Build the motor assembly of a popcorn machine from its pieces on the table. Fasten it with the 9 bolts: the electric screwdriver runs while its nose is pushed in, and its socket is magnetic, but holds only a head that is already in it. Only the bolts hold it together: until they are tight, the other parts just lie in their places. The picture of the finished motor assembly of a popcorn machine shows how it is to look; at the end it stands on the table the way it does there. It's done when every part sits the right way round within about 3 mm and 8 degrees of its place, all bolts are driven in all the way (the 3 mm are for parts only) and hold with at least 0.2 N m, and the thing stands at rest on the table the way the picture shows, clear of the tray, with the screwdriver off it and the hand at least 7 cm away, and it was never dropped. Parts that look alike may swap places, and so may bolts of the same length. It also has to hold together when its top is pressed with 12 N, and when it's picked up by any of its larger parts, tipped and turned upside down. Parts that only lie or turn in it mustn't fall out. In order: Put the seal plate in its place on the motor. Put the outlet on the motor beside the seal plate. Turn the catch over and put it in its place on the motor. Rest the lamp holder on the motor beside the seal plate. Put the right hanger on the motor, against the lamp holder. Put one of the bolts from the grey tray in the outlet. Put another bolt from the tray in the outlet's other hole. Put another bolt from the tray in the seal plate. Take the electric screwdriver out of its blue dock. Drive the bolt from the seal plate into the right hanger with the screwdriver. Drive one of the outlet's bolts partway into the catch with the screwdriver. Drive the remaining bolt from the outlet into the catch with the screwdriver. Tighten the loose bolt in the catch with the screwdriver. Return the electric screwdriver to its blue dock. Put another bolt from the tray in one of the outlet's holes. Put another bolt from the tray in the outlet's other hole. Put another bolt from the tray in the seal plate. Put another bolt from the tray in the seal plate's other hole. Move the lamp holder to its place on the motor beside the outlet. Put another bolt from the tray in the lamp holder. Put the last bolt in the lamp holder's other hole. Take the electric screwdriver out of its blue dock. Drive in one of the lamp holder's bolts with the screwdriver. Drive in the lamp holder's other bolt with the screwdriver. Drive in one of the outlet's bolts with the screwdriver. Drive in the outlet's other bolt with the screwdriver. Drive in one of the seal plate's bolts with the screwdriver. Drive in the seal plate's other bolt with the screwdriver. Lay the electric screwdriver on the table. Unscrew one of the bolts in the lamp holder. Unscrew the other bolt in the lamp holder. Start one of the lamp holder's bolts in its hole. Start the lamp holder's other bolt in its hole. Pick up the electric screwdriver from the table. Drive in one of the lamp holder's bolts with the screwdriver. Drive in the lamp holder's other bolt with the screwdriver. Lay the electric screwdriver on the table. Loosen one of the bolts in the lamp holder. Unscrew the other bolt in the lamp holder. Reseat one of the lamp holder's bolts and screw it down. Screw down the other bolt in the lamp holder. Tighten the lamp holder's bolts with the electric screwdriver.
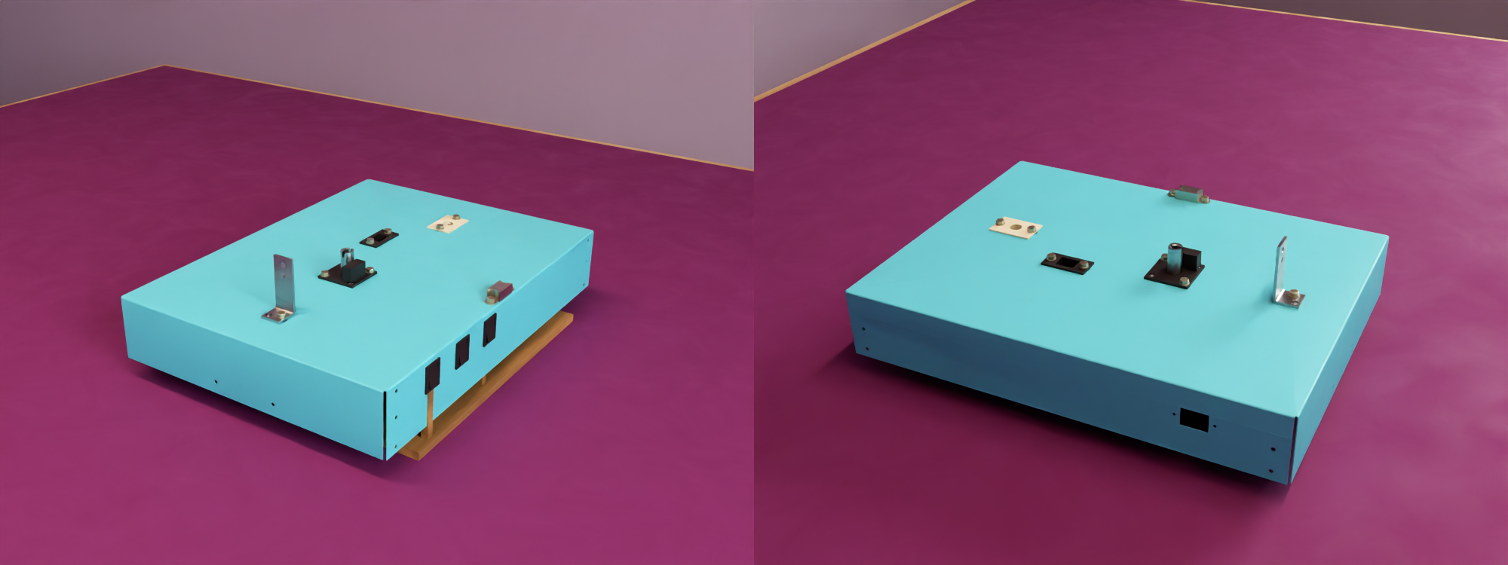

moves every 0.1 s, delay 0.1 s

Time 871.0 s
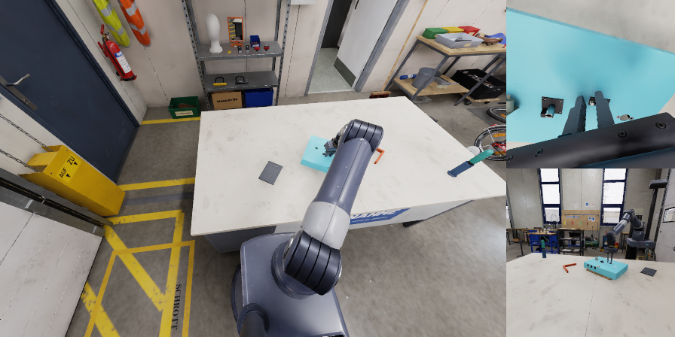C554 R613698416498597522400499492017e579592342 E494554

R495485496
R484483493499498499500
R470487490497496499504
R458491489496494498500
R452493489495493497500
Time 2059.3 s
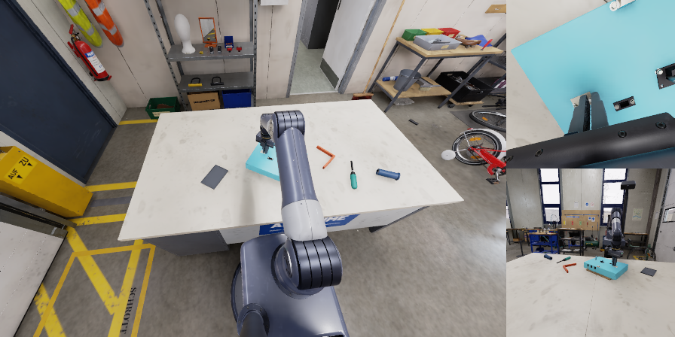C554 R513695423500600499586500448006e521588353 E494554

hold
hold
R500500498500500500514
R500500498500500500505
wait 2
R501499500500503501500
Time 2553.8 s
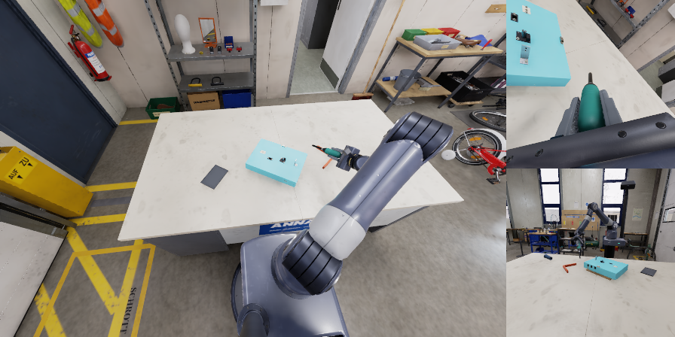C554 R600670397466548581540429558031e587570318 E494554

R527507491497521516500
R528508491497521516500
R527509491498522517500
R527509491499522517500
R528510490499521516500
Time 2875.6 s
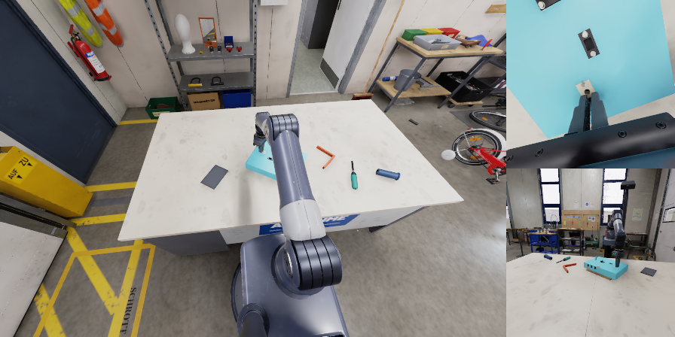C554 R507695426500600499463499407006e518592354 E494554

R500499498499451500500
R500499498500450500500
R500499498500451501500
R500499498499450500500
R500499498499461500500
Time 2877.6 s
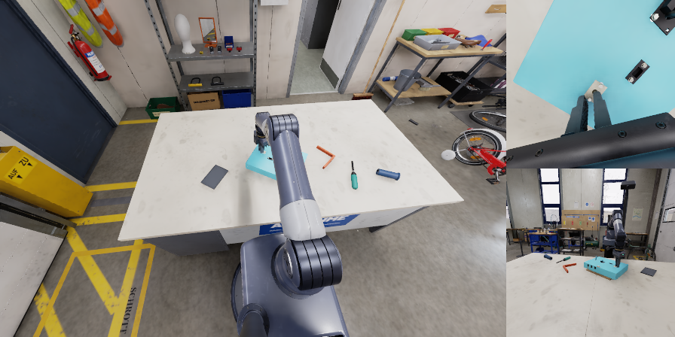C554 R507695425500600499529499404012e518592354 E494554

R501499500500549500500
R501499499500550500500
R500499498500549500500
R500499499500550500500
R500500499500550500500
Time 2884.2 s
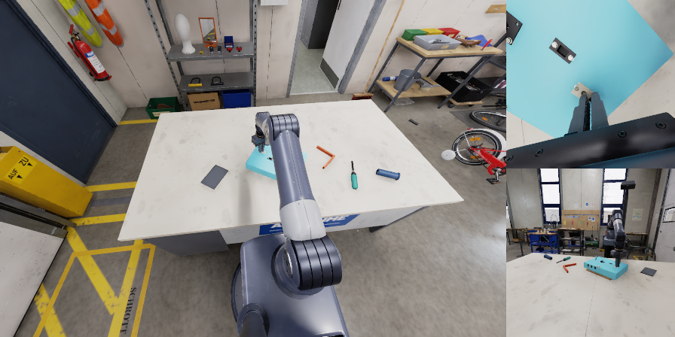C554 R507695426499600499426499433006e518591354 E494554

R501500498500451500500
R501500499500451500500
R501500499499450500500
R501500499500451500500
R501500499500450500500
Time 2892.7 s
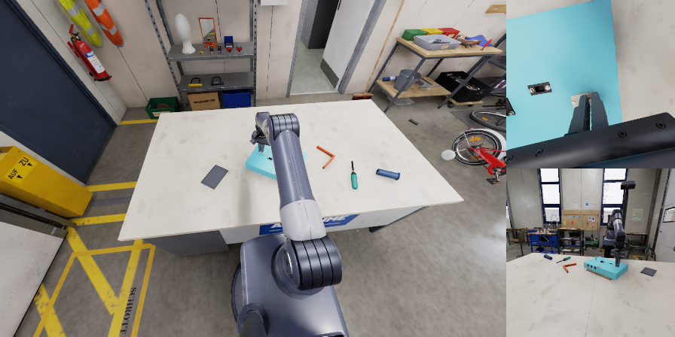C554 R507695425499600500401499514006e518591354 E494554

R500499499500451500500
R500499499500450500500
R500499499500450500500
R500500499500450500500
R501500499500451500500
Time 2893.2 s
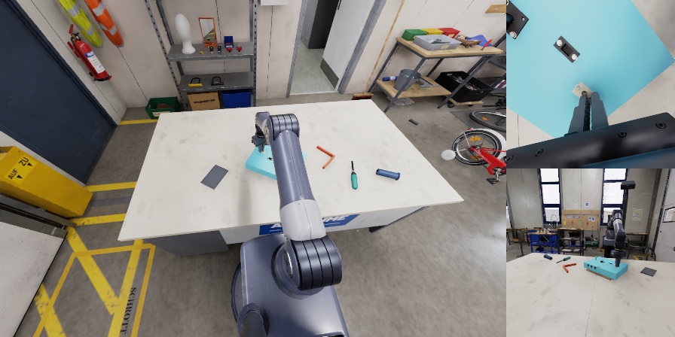C554 R507695425500600499424499434006e518591354 E494554

R501500499500451501500
R500500499500449501500
R500500499500450500500
R500500499500451499500
R500499499500451500500
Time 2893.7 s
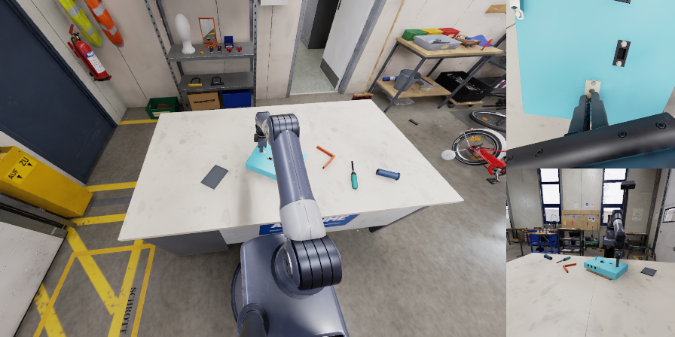C554 R507695426500600499519499402006e517592354 E494554

R501499498500454500500
R501499498500471500500
hold
hold
hold
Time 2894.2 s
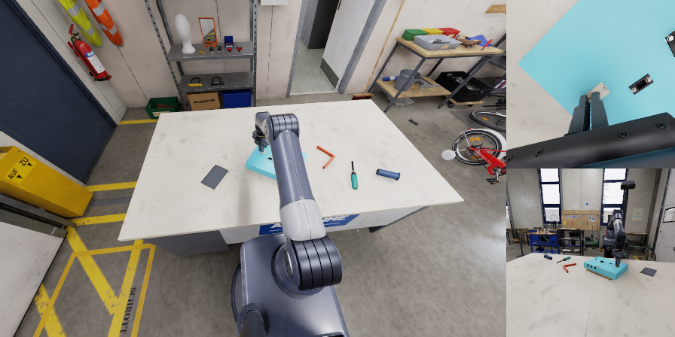C554 R511693424501600499567499426006e521589352 E494554

hold
hold
hold
R501499498499500500514
R501499498499500500506
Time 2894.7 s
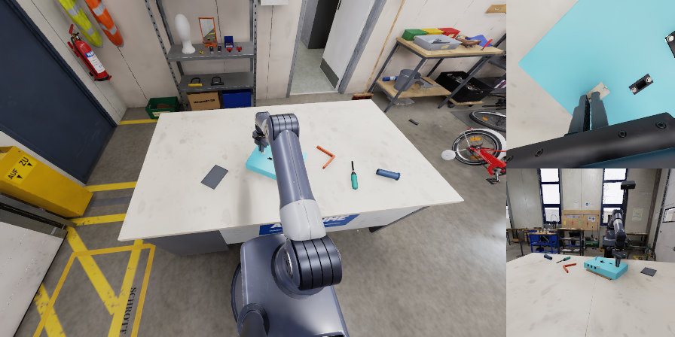C554 R511693424501600499567499426008e521590352 E494554

hold
hold
hold
hold
R500499500500512500500
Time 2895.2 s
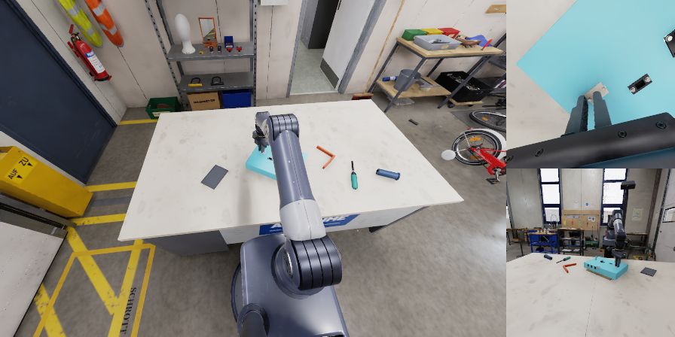C554 R507695426501600498567498426012e518592354 E494554

R500499500501532500500
R500499499501545500500
R501499499500549500500
R500499499500550500500
R500499499500549500500
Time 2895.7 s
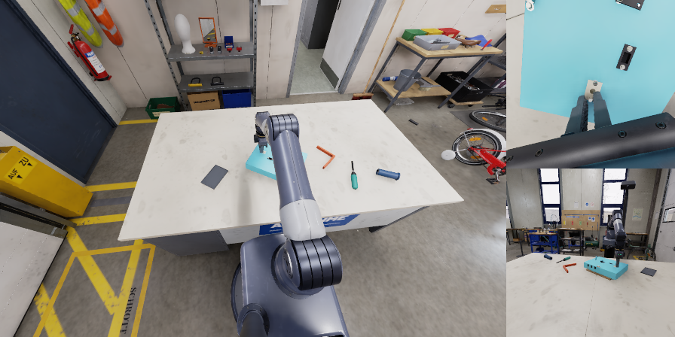C554 R507695426500600499503499400012e518592354 E494554

R500499499500550501500
R500499499500550501500
R500499499500550500500
R500499499500550500500
R501500499500550500500
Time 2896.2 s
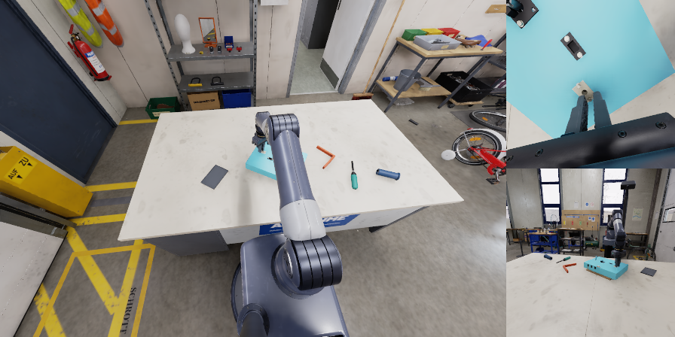C554 R507694425499600499421499439012e518591354 E494554

R501499499500550500500
R500499499500549500500
R500499499500550500500
R501500499500550500500
R501499499500550500500
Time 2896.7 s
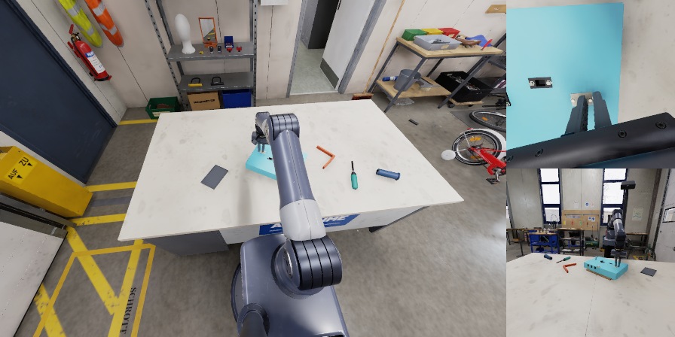C554 R507695425499600499404499530012e518591354 E494554

R501499499500549500500
R501499499500550500500
R501500499500549500500
R501500499500549500500
R500499499500549500500
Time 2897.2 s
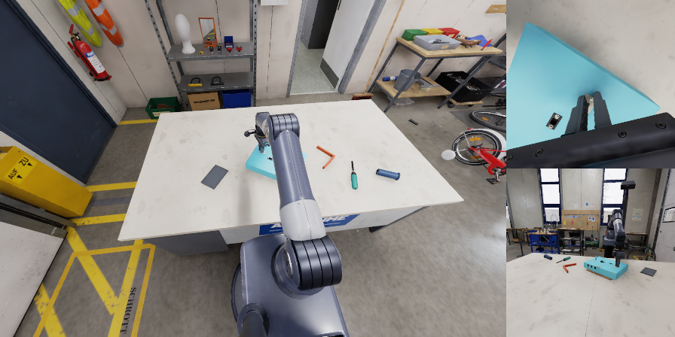C554 R507695425500600500477500597012e518591354 E494554

R500499499501550500500
R500499500501539500500
R500499500500518500500
hold
R501499499500500500500
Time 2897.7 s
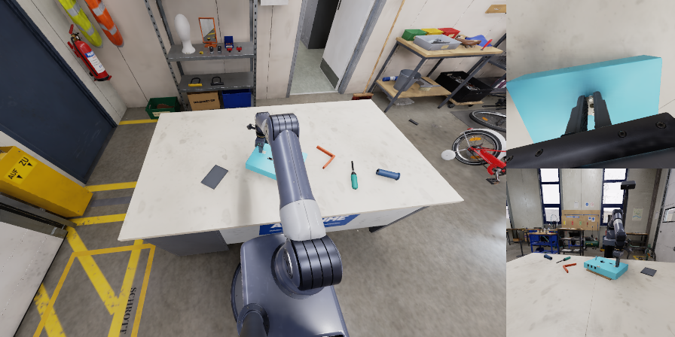C554 R507695426500600500531500595012e518591354 E494554

hold
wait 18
R500499499500500500488
hold
hold
hold
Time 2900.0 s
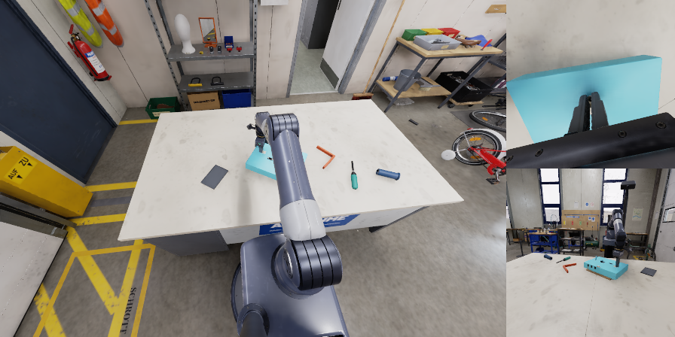C554 R507695426500600500531500595006e517591354 E494554

hold
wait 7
R501499499500494500500
R501499499500475500500
R501499499500458500500
R501499499500452500500
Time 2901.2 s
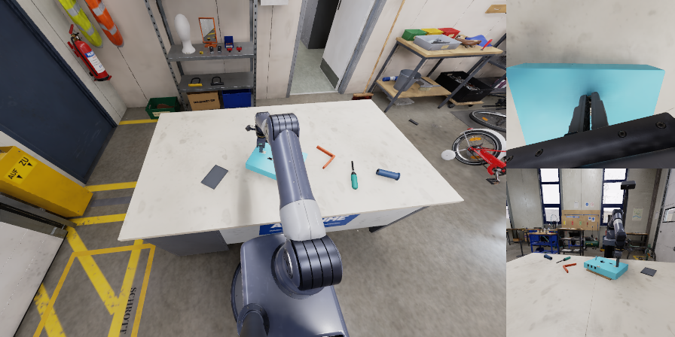C554 R507695425500600500496500600006e518591354 E494554

R501499499500450500500
R501499499500451500500
R501499499500451500500
R501499498500450500500
R501499498500451500500
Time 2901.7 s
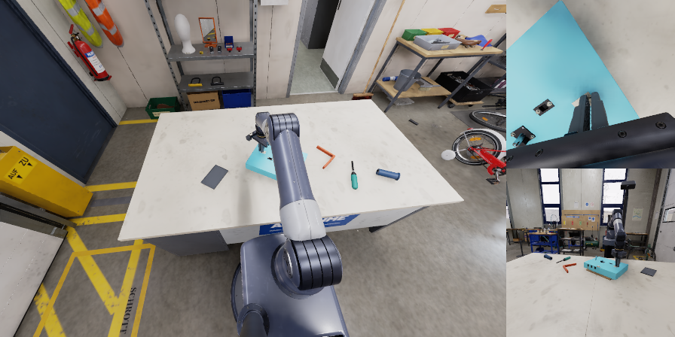C554 R511693423499600500417499555006e521589352 E494554

R501499498499450500500
R500499499499450500500
R501499499500450500500
R501499499500450500500
R501499499500450500500
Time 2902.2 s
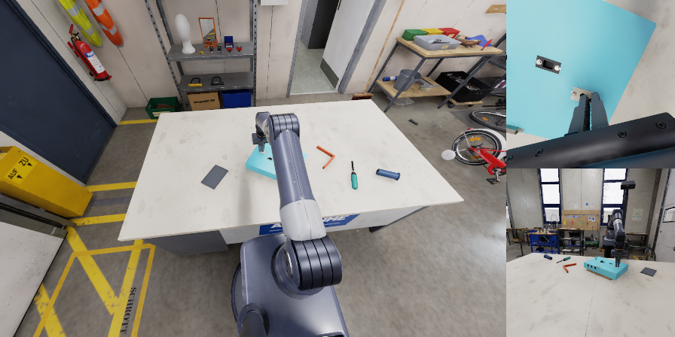C554 R511693423499600499407499464006e522589352 E494554

R500500498500450500500
R501500499500450500500
R501500499500450500500
R501500499500451500500
R501500499500451499500
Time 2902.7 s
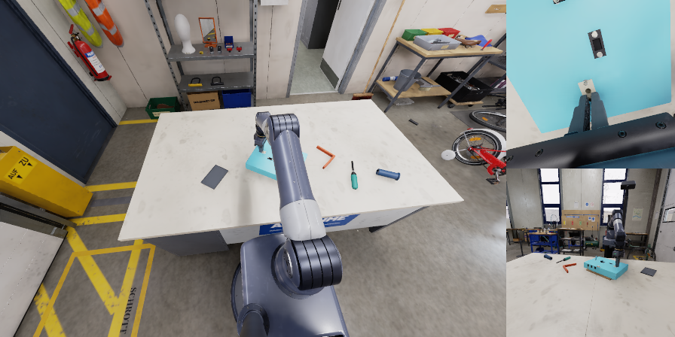C554 R507695426499600499476499403006e518591354 E494554

R501500499500451499500
R501500499500451500500
R500500499500451500500
R500500499500456500500
R500500499500476500500
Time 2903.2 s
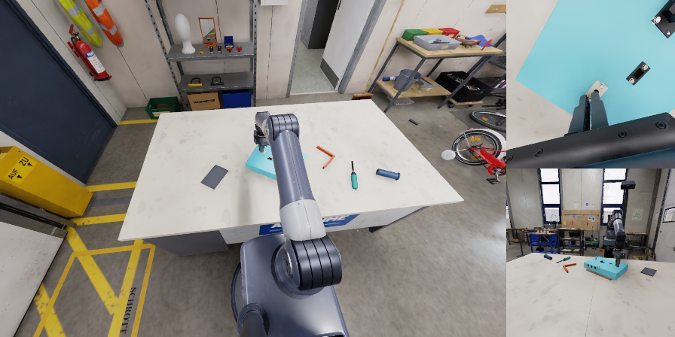C554 R507694426500600499562499421006e518591354 E494554

R501500499500493500500
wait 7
R500499499
hold
R501499499
hold
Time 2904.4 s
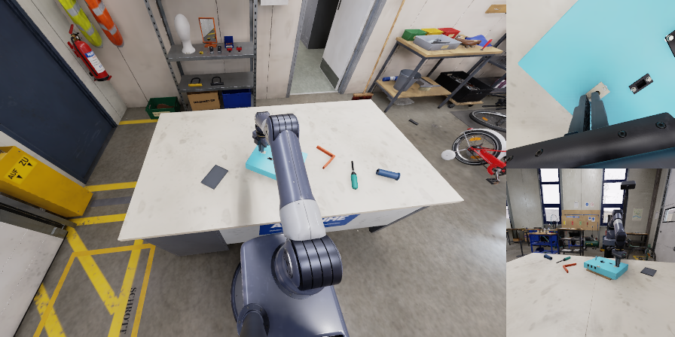C554 R507694426500600499567499425006e518591354 E494554

hold
hold
hold
hold
hold
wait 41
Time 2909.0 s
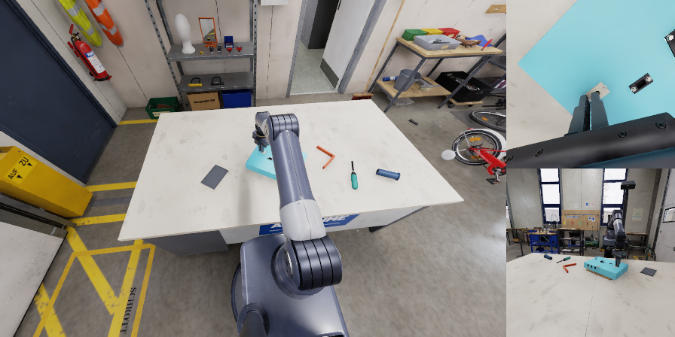C554 R507694426500600499567499425006e518591354 E494554

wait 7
R500499499500500500514
R500499499500500500506
hold
hold
R501499500500503500500
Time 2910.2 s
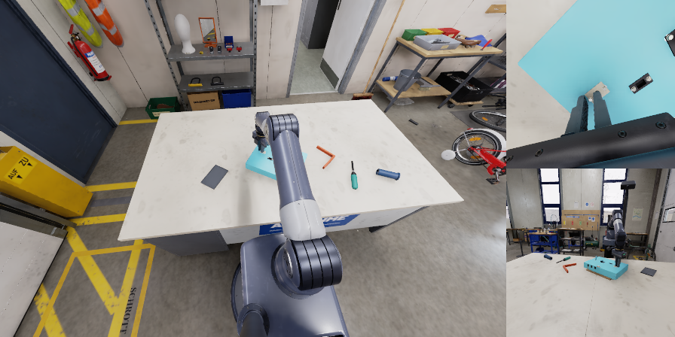C554 R507694426500600499567499425012e518591354 E494554

R501499499500521500500
R500499499500540500500
R500498499500548500500
R501499499500549500500
R501499499500549500500
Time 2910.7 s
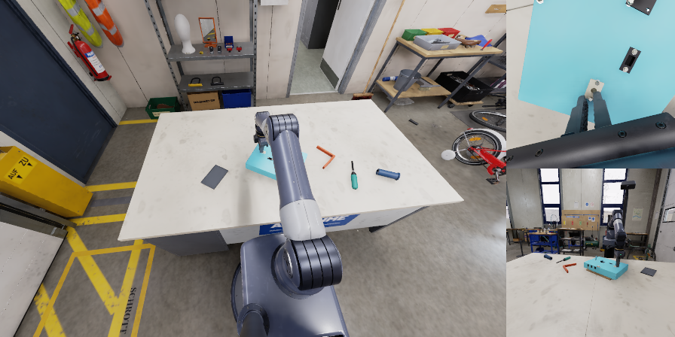C554 R507694426500600499513499401012e518591354 E494554

R501499499500550500500
R501499499500550500500
R501499499500549500500
R500499499500550500500
R500499499500550500500
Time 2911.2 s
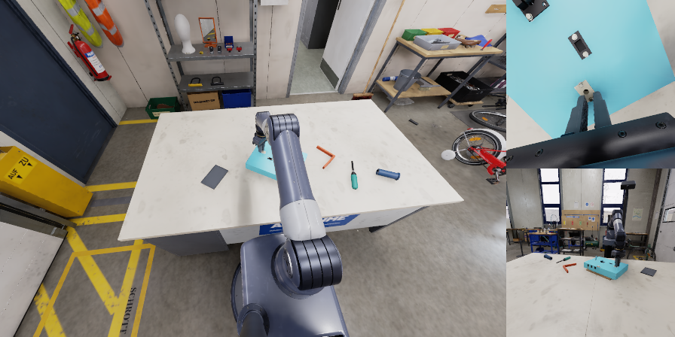C554 R507694426499600499421499439012e518591354 E494554

R500499499500550500500
R500499500500550500500
R500499499500550500500
R500500498500550500500
R500499499501550500500
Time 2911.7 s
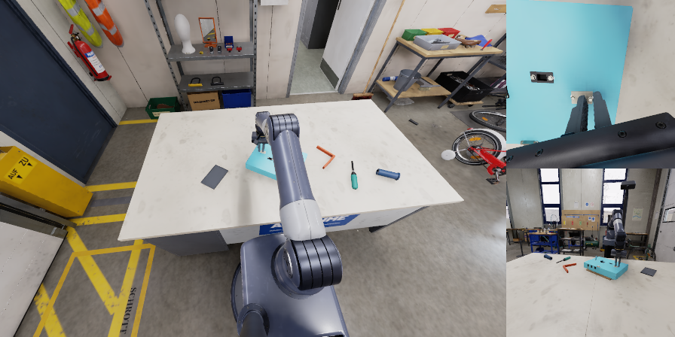C554 R507694425499600499404500529012e518591354 E494554

R500499499501551500500
R500500499500550500500
R501500499500550500500
R501499500500549500500
R501498500500550500500
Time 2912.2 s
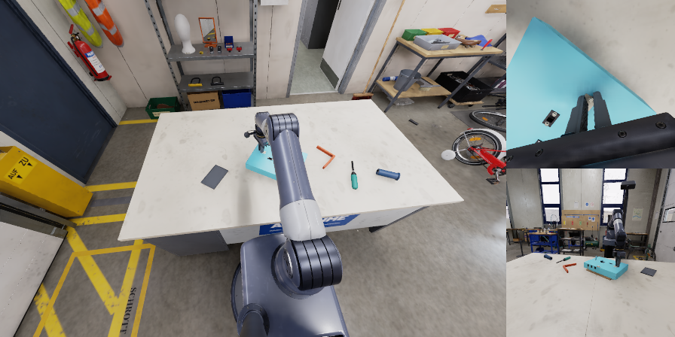C554 R507694425500600500460500591012e517591354 E494554

R501499499500550500500
R501499499501546500500
R501499499501528500500
hold
R500499499500501500500
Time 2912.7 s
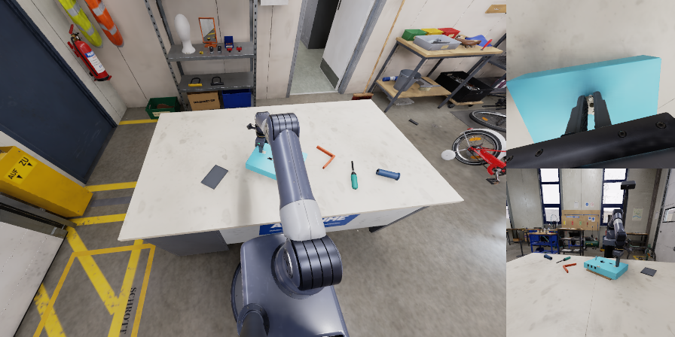C554 R507694425500600500531500595012e517591354 E494554

hold
hold
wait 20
R501500500
hold
R501500499
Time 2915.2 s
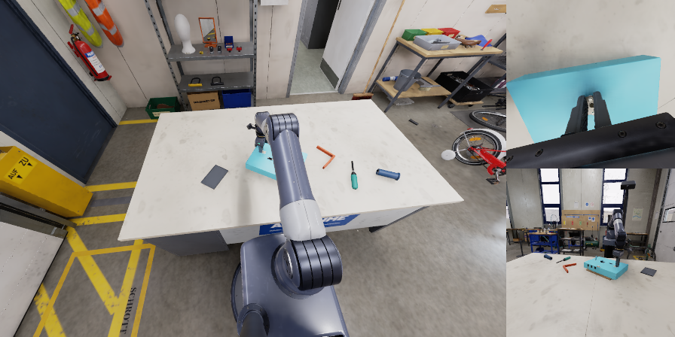C554 R507694426501600500531500595012e517591354 E494554

R501500499
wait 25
R501499499500500500488
hold
hold
hold
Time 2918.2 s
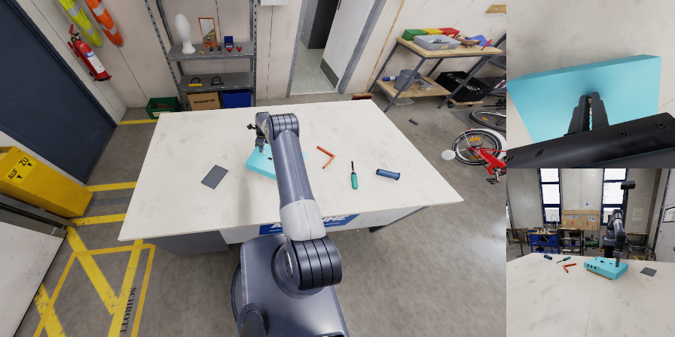C554 R507695426501600500531500595006e518591354 E494554

hold
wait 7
R500499499500495500500
R500499499500477500500
R500499500500459501500
R500499499500451501500
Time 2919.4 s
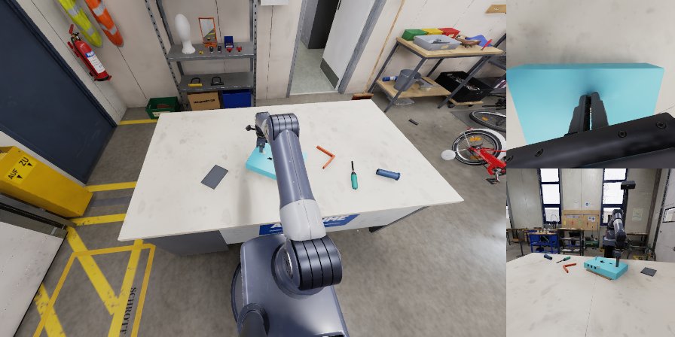C554 R507695426500600500499500600006e518591354 E494554

R500499499500450500500
R500499499500450500500
R500499499500450500500
R500499499500450500500
R500499499500450500500
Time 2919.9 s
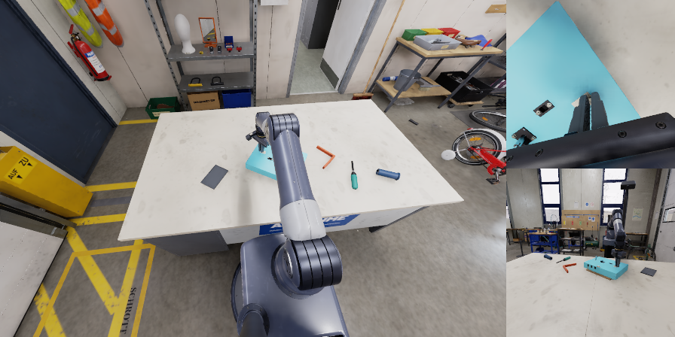C554 R507695426499600500418500557006e518591354 E494554

R501499499500450500500
R501499499500450500500
R501499499500450500500
R501500498500450500500
R501500498500451500500
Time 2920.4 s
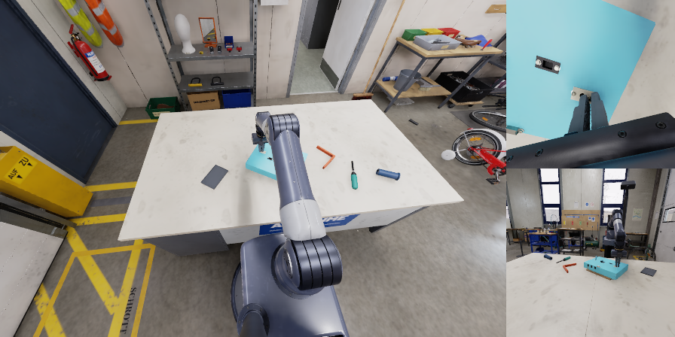C554 R507694426499600499406499465006e518591354 E494554

R501500498500451500500
R501500498500451499500
R502500499500451499500
R502500499500449500500
R501500499500450500500
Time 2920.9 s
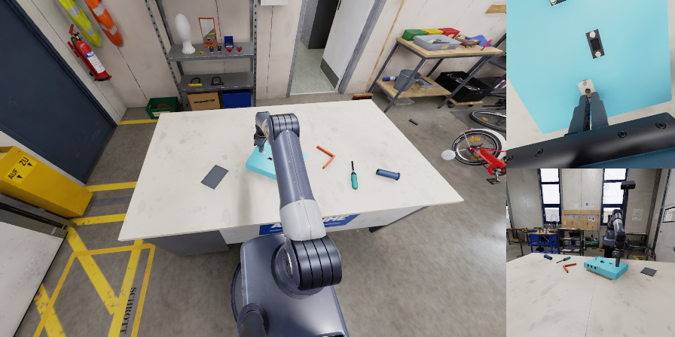C554 R507694426499600499464499407006e518591354 E494554

R502500499500450499500
R502500499500451499500
R502499499500450500500
R502499500500454500500
R502499500500473500500
